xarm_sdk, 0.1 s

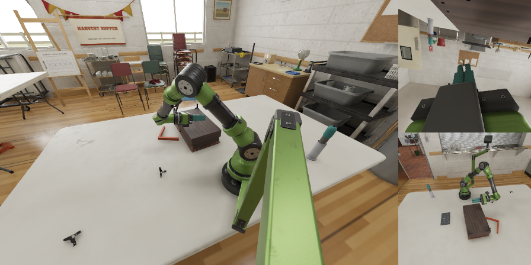R 257 -156 189, -72 -67 -17, 69 -64 -34, 6. Camera 16 421 561, 33 -73 -60, -91 -41 0
arm.set_servo_cartesian([257.0, -156.1, 188.9, -117.0, 67.6, 108.1])
arm.set_gripper_position(54)

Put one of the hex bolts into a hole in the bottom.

arm.set_servo_cartesian([279.7, -125.2, 177.3, -104.0, 81.5, 128.7])
arm.set_gripper_position(1)
